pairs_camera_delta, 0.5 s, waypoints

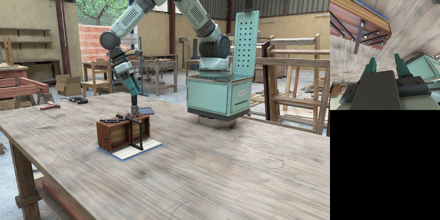R -122 -78 1003, 43 88 20, 9 -26 96, 54. Camera 389, -1 -97 -26

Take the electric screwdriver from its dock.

position x=-26 y=-89 z=+134 rotation rx=+5.7 ry=+27.9 rz=+21.8 grip=+8
